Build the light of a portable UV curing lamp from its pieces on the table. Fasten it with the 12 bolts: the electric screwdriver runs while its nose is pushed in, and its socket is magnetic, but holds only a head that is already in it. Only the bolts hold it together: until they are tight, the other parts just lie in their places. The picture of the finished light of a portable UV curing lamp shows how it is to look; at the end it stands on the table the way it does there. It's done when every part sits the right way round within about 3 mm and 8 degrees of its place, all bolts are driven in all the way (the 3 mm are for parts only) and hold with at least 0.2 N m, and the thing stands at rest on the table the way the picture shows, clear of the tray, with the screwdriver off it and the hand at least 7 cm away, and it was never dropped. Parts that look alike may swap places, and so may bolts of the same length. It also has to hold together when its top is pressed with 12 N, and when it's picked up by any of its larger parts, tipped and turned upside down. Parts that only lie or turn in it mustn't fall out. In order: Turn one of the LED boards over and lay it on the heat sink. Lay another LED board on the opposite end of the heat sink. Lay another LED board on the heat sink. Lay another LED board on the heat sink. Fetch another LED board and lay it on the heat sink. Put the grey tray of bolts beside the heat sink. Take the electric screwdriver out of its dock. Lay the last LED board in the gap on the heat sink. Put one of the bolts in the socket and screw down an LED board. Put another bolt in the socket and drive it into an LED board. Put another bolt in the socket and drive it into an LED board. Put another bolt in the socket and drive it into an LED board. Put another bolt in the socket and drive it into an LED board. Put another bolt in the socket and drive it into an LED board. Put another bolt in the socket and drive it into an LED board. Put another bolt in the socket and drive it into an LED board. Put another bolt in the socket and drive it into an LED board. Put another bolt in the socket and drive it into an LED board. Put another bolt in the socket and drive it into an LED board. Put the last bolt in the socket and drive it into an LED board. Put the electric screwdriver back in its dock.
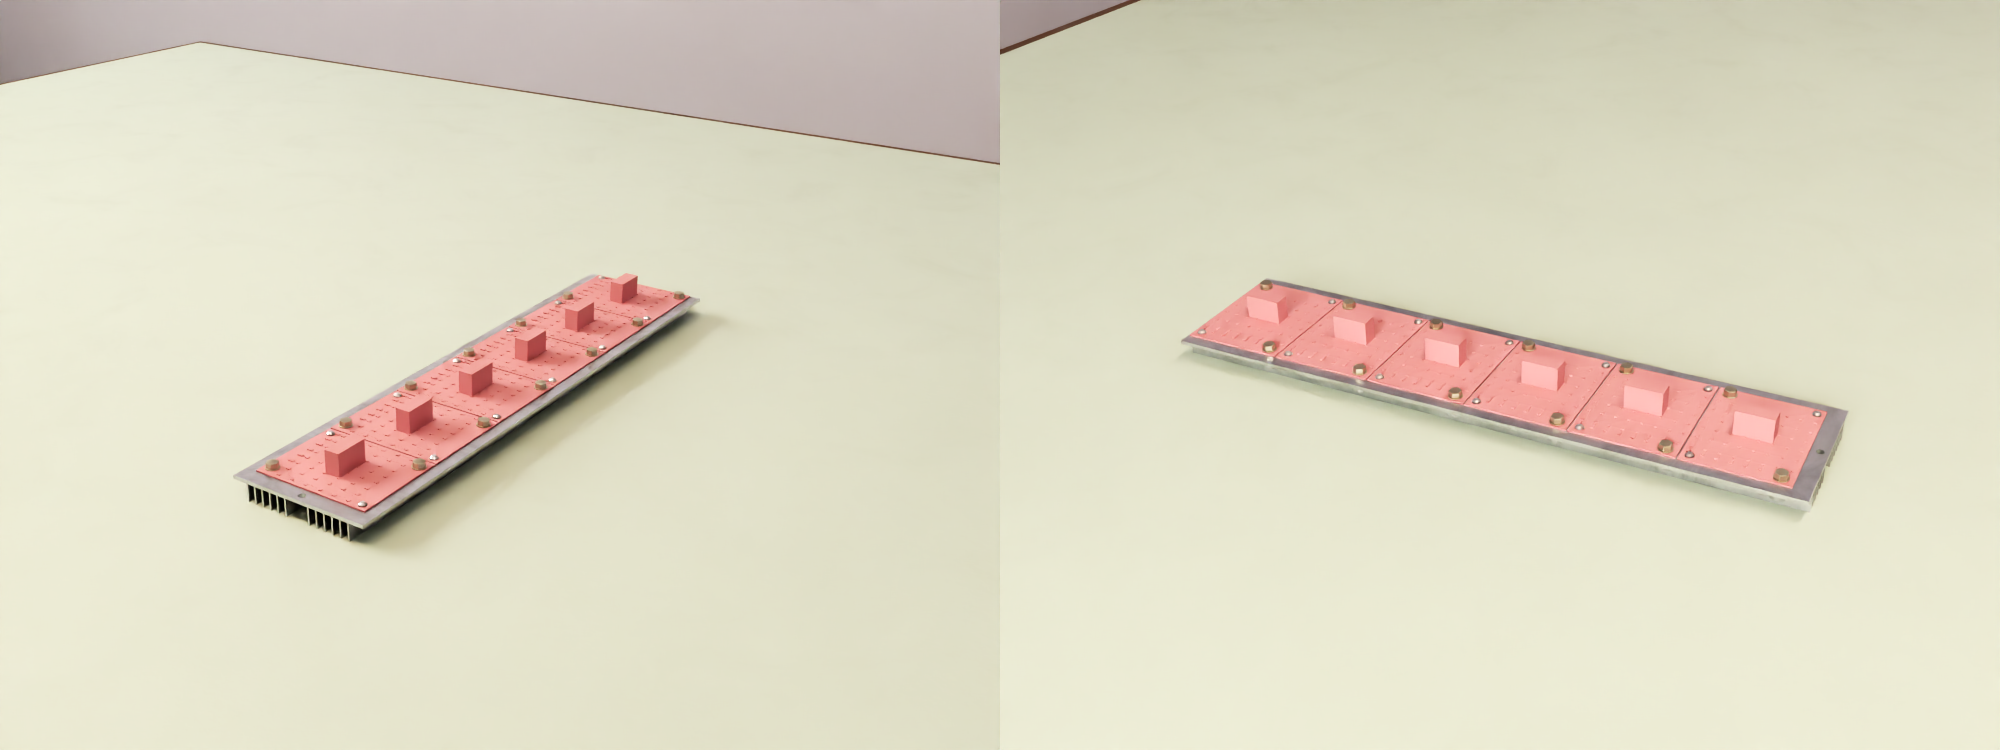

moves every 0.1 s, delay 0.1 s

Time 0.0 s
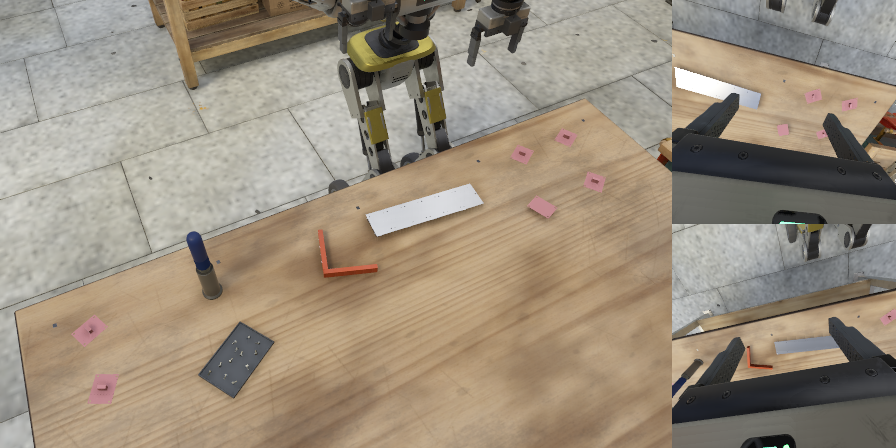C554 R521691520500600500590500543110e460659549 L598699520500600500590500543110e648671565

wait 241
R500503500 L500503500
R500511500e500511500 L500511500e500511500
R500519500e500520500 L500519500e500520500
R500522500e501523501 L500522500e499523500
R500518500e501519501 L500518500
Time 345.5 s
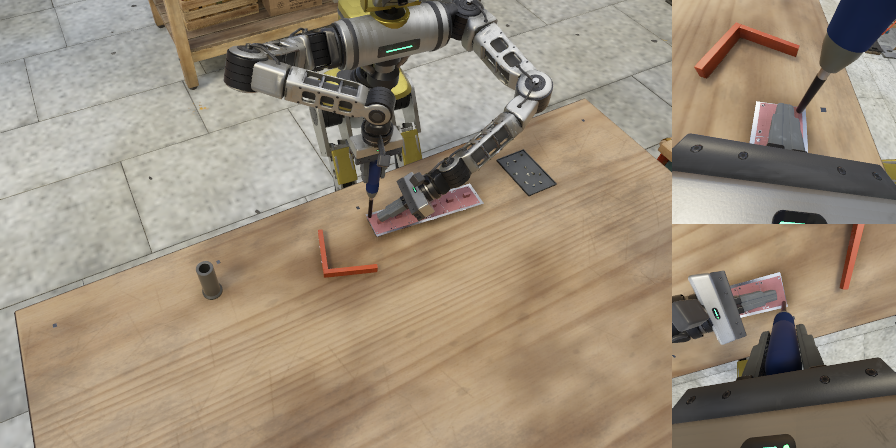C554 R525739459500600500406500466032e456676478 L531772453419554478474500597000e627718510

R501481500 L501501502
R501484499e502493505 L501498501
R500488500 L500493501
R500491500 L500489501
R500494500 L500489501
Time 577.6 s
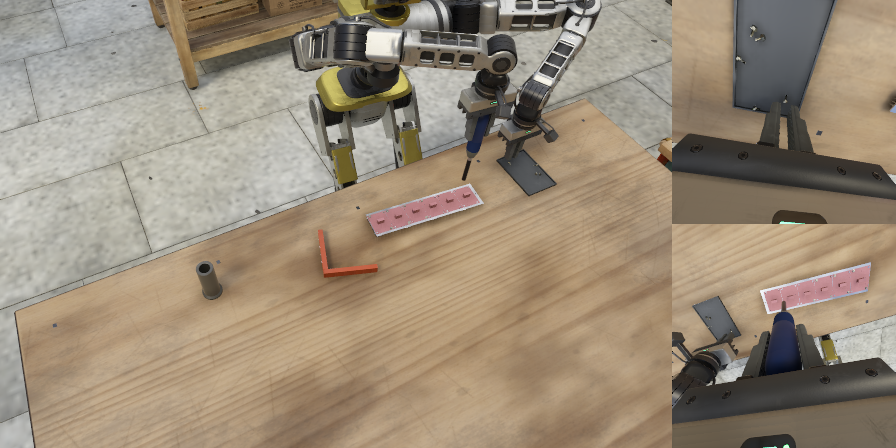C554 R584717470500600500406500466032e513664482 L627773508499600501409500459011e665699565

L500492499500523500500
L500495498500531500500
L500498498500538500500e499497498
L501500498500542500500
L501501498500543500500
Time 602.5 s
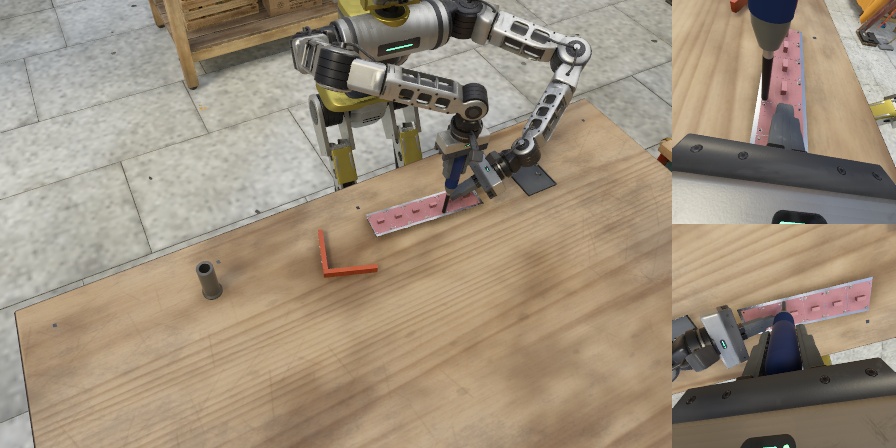C554 R574740462500600500406500466032e504673474 L578772470419554478474501597000e657714539

hold
hold
hold
hold
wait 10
R500503500
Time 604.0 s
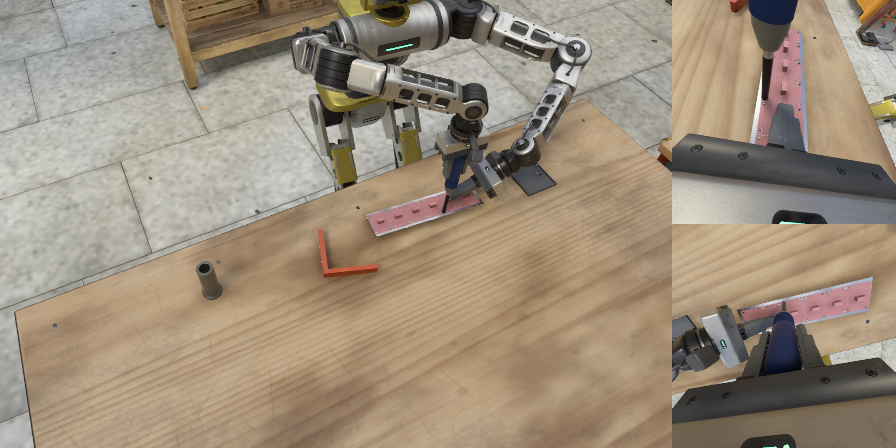C554 R574740462500600500406500466032e504673474 L578772470419554478474501597000e657714539

R500501499
R500498499
R500494499
R500489500
R500482500 L500503501
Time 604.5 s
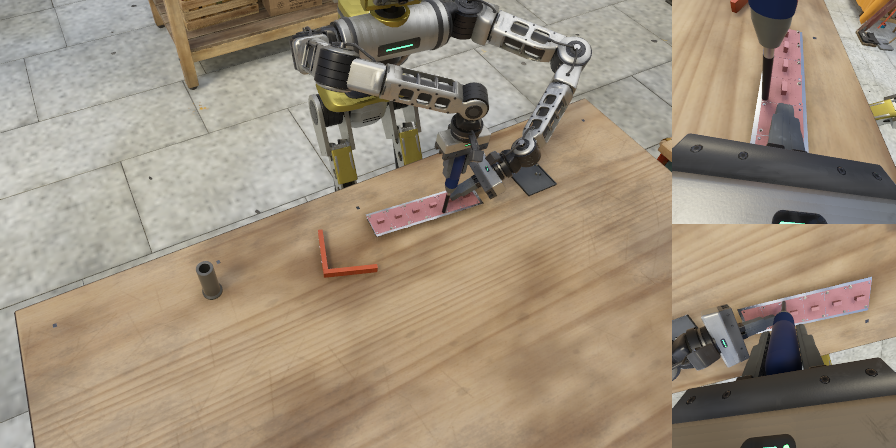C554 R574739462500600500406500466032e504673474 L578772470419554478474500597000e657714539

R500483500 L499501501
R501485499 L499498501
R501488500 L499494501
R500491501 L500489500
R500494501 L500489500e500489499
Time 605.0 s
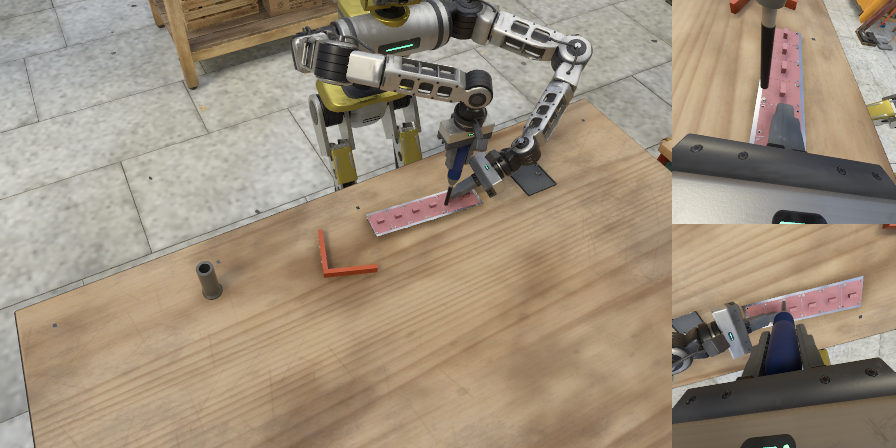C554 R574731462500600500406500466032e503670475 L578770471419554478474500597000e657713539

L500491500
L499494500
hold
hold
hold
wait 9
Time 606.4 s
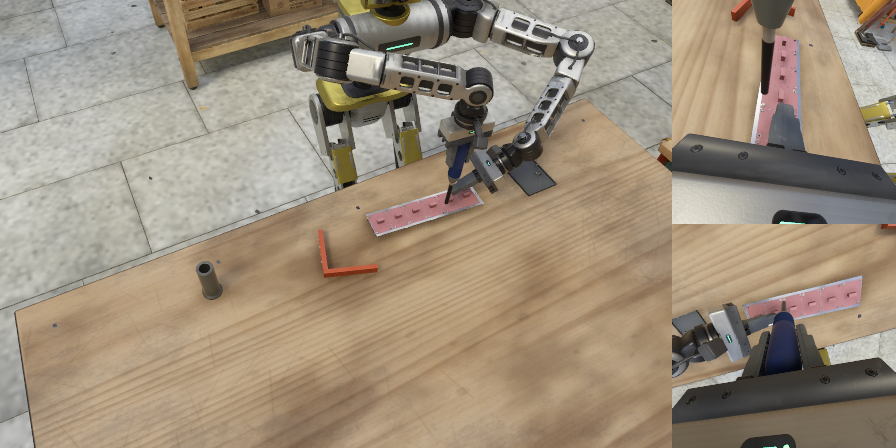C554 R574730462500600500406500466032e503669475 L578767470419554478474500597000e657709539

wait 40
R500498501
R502495502 L505499502501500497500
R505491505 L511498504502500493514
R510485509 L519496508503499488507
R514480512 L527495512505499483500
R516477514 L535493515507499479497
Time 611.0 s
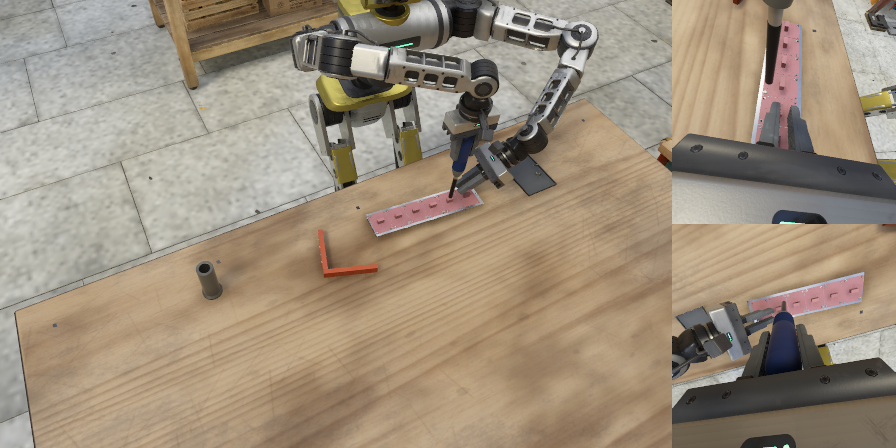C554 R577725465500600500406500466032e505667477 L584766473427565480473500596004e658703541

R516478514 L539493517508499476507e499465511
R512483510 L542494518508499474500e499474513
R508488507e508496508 L543494518508498474500e500482512
R504493503 L543497518508498476500e502491512
L543501517507497480500e505501512
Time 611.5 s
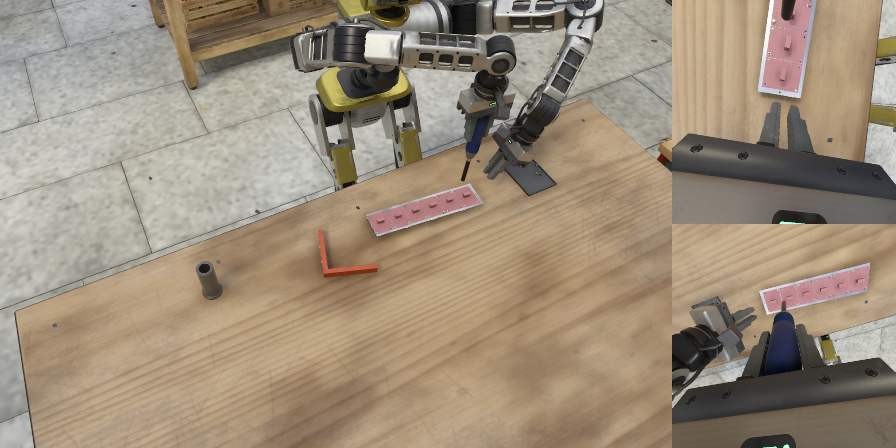C554 R584716470500600500406500466032e512665482 L606762482463592489471500596011e658688547

L542506517506497484500e507508514
L541509516505496487505e508510515
L541512517504496489500
L543513517504496491500
L541513517504496492497e506512518
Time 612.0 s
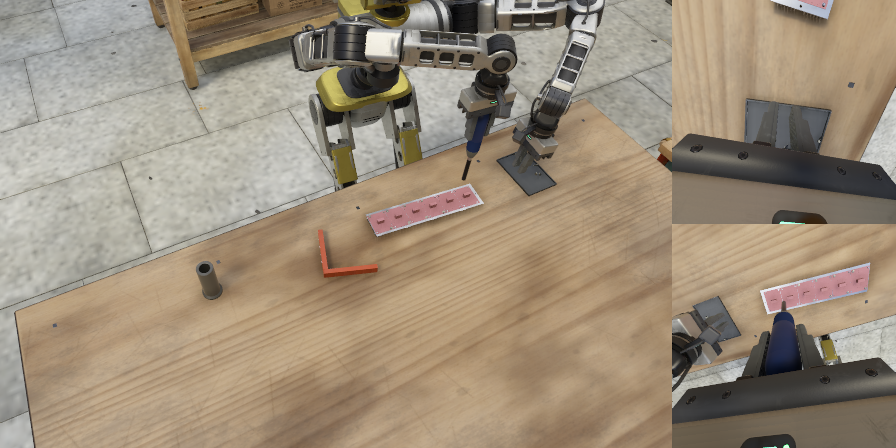C554 R584717470500600500406500466032e513664482 L629767491488599496464500593016e662691555

L537513515503496493500e506516516
L529513512502497494500
L521513509502498495500
L512511505
L505507502
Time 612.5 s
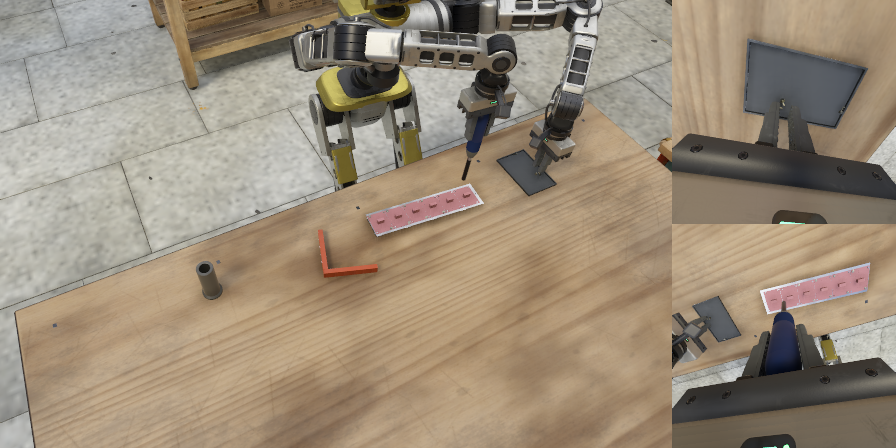C554 R584717470500600500406500466032e513664482 L645774497499600500459499591013e665697563

L501503500
L500501500
hold
hold
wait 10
L500500500500500500503
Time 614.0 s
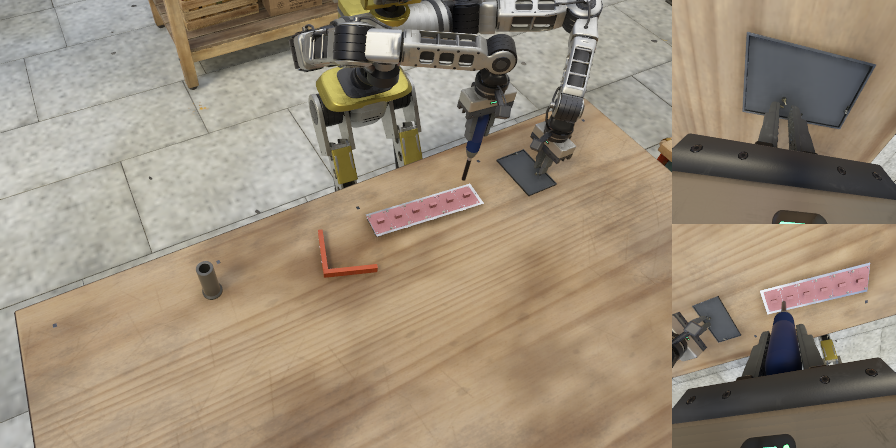C554 R584717470500600500406500466032e513664482 L645775497499600500459500591013e665697563

L495501497
L490503494500502500496
L490504494
L494504497
L498505499
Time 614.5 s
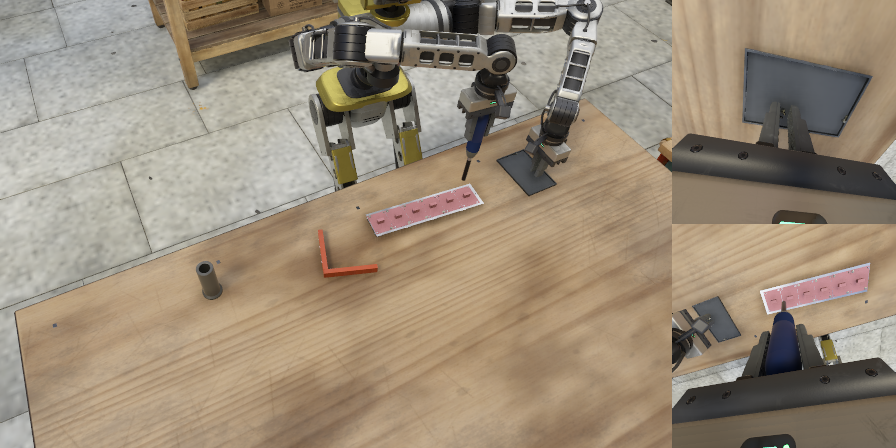C554 R584717470500600500406500466032e513664482 L642776495500600500461499592012e664697560

L500506500
L501505500
L500504500
L500503500
hold
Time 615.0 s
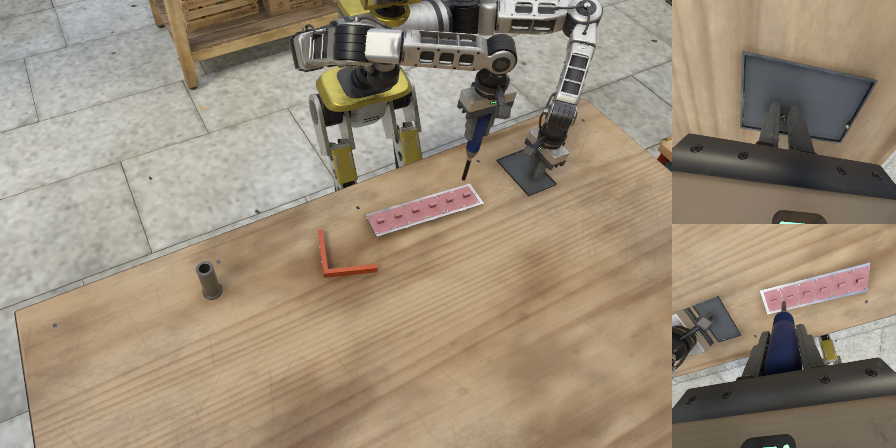C554 R584717470500600500406500466032e513664482 L642779495499600500461499592012e664698559

hold
L500500500500500500488
hold
hold
hold
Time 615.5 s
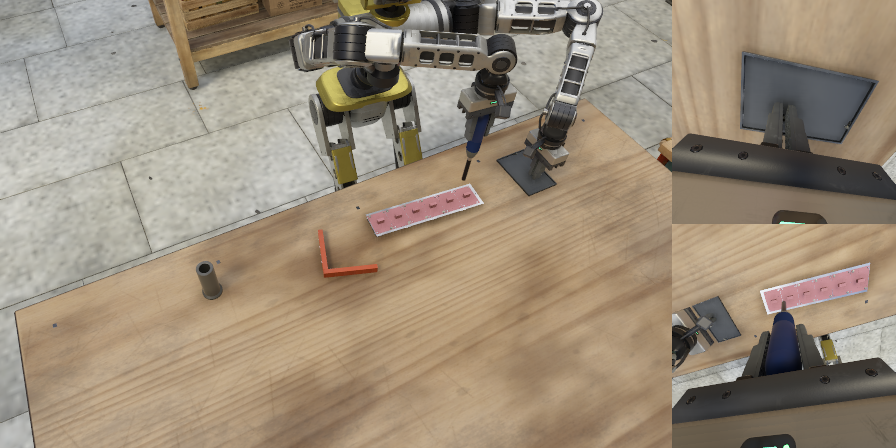C554 R584717470500600500406500466032e513664482 L642779495499600500461500592006e664698558

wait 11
L500499501
L499498502
L496497503
L494498505
L493500506
L493501507
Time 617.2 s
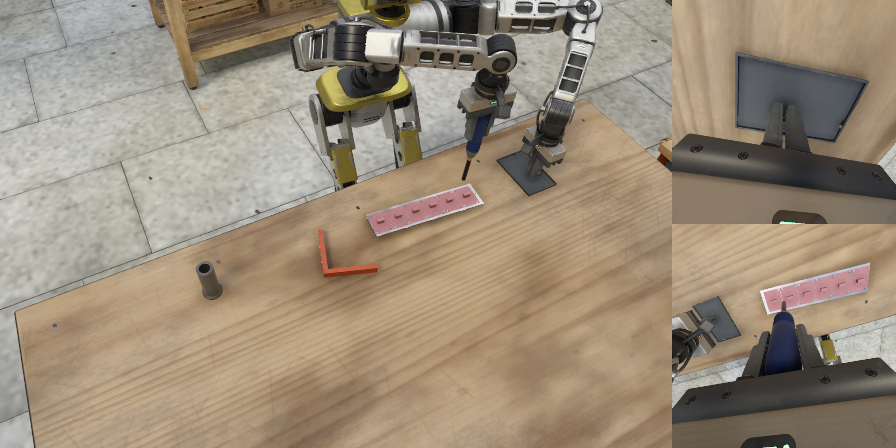C554 R584717470500600500406500466032e513664482 L640778497500600500460500592006e664698560

L494501506
L497501503500500500514
L498501501500500500505
L499501501
hold
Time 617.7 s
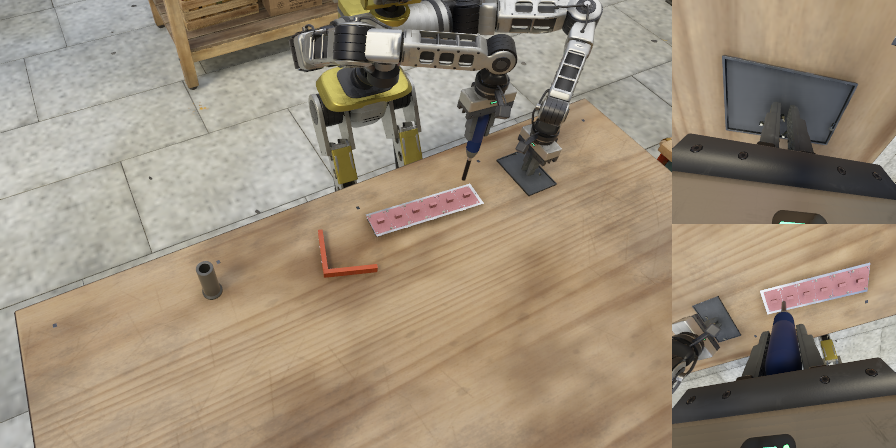C554 R584717470500600500406500466032e513664482 L638779499500600500461500592011e664698561

hold
L504500502
L510499504
L512499505
L510500505e502507510
L506501503
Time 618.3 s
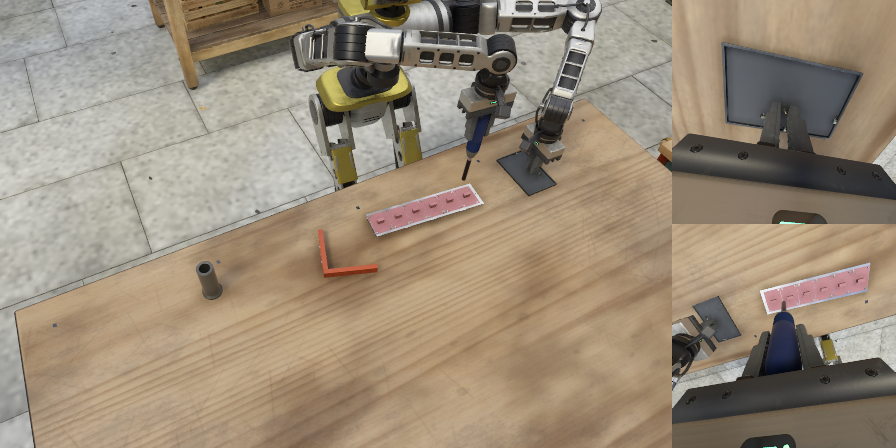C554 R584717470500600500406500466032e513664482 L641779500499600500461500592011e665699564

hold
L501499500
hold
L500500500
hold
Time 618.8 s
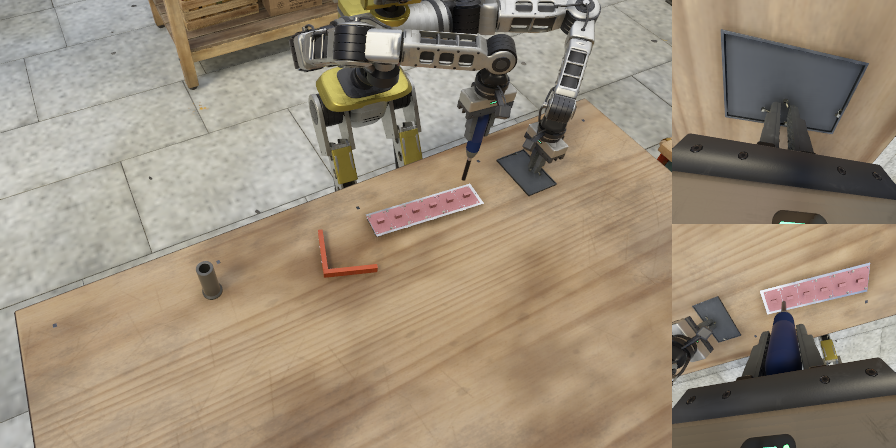C554 R584717470500600500406500466032e513664482 L643779501499600500461500592011e665700565

hold
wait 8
L500500500500499500500
L500500501500494500500
L500500501500488500500
L499500501500484500500
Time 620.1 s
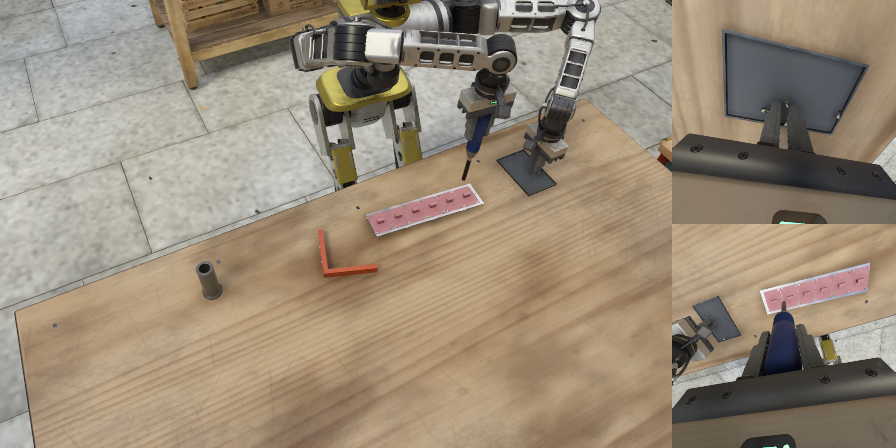C554 R584717470500600500406500466032e513664482 L643779501499600500457500590011e665700565

L499500502500484500500
L499500502500484500500
L499500502500484500500
L498500502500484500500
L498500501500485500500
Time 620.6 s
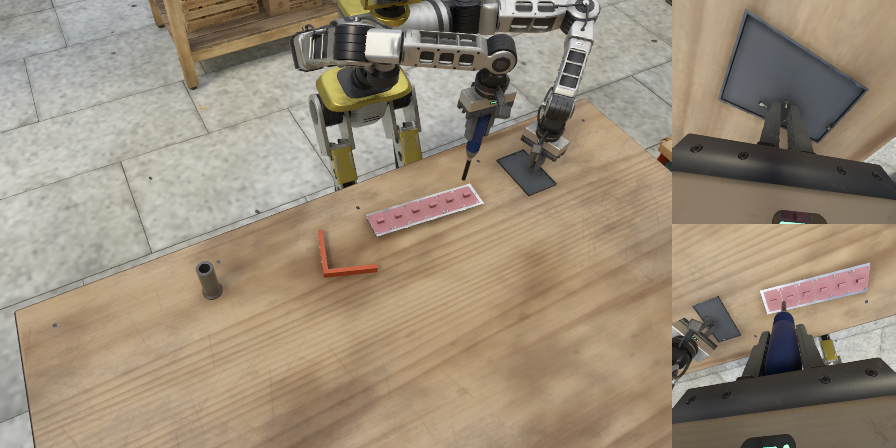C554 R584717470500600500406500466032e513664482 L642779502499600500432499574011e666701566

L499501501500490500500
L500502500
hold
hold
L501501500500500500490
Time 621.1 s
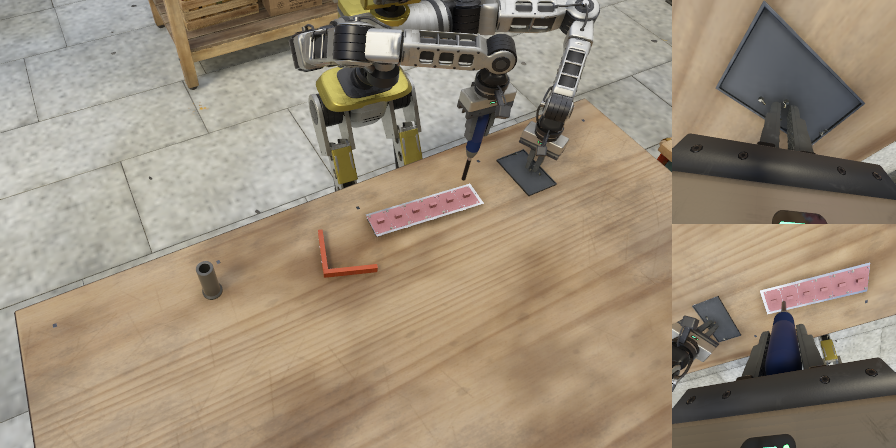C554 R584717470500600500406500466032e513664482 L642779502500600500422500563010e666701566

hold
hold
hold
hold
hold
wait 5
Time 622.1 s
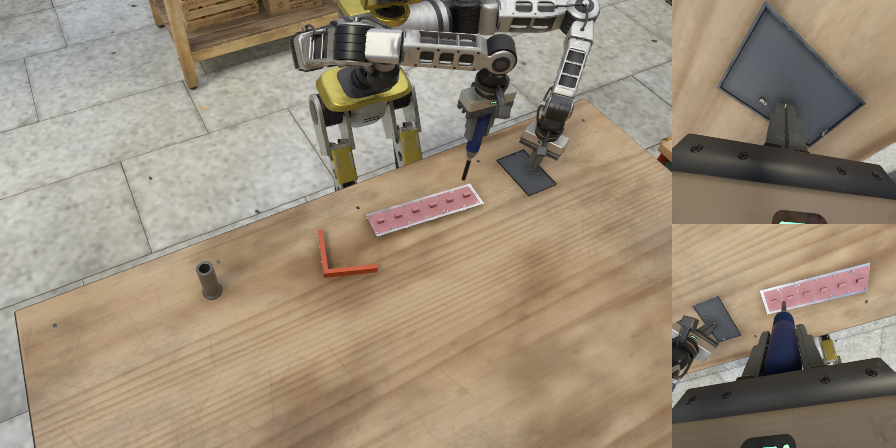C554 R584717470500600500406500466032e513664482 L642779502500600500422500563001e666701566

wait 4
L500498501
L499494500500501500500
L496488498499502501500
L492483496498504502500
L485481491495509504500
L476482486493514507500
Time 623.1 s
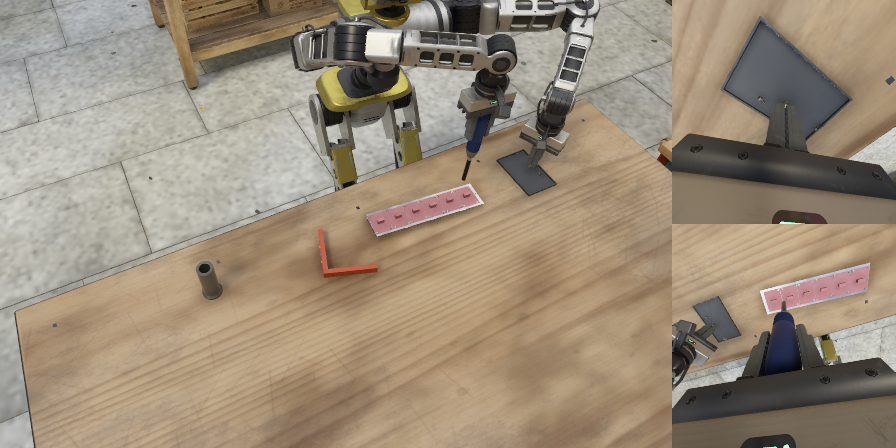C554 R584717470500600500406500466032e513664482 L640773501497600498425500566001e666700567

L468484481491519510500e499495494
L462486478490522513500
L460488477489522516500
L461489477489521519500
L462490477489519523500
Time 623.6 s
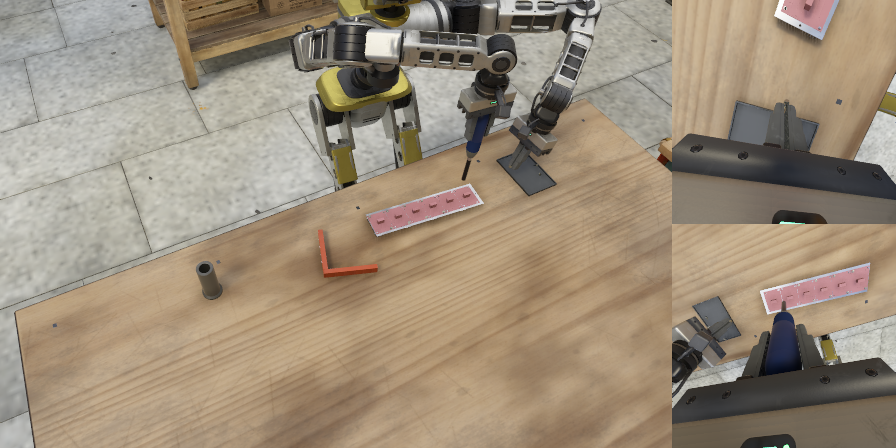C554 R584717470500600500406500466032e513664482 L621766490471595486454499589002e665699564

L463491478489515528500
L464494478488511535500
L467496478488507539500
L469497479488505541500
L470498480489504541500e489544481
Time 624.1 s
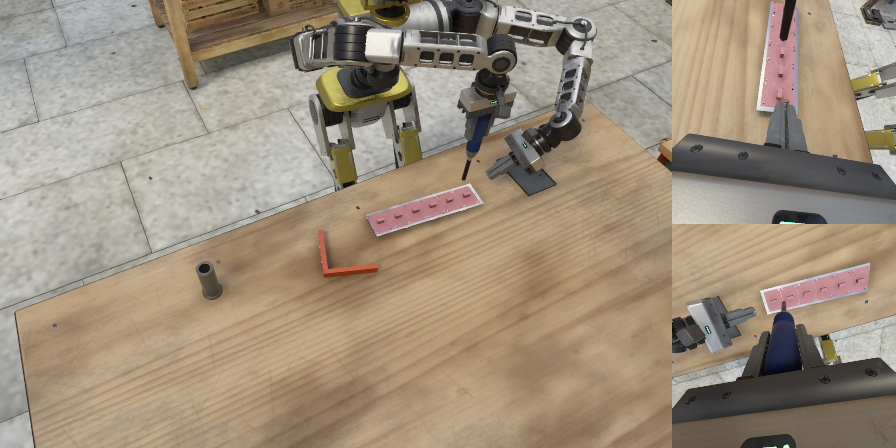C554 R584717470500600500406500466032e513664482 L601762478420557481477499597001e664710557

L471498482491504537500
L473497485493503531500
L478497489496502522500
L484497493498501514500
L490498496499501507500
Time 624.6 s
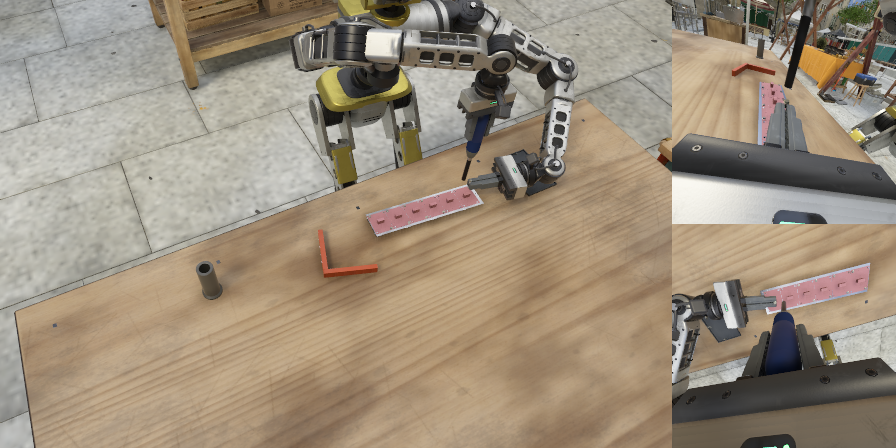C554 R584717470500600500406500466032e513664482 L588760470402503483483500598001e656732547

L494499498
L497500500
hold
hold
L500500500
hold
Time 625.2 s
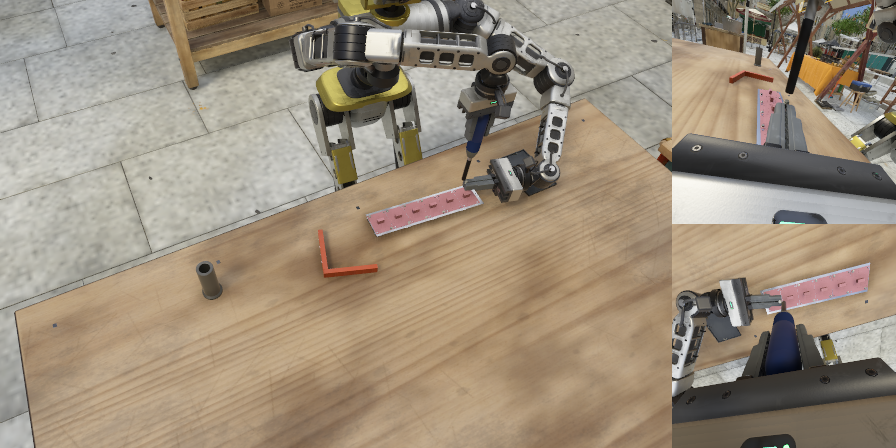C554 R584717470500600500406500466032e513664482 L585760470401499483483499599001e654734545

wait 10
L500500500499500500509
L497500500
L494499499500500500509
L493498499
L494497499500500500509
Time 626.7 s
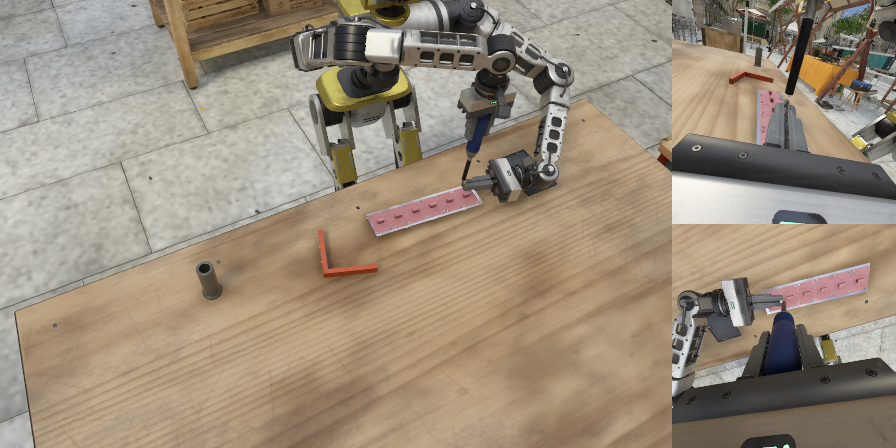C554 R584717470500600500406500466032e513664482 L584759470401499483483500599002e654735545

L496495500
L498494500
L500495500
L500496500500500500500
L501496500500500500509
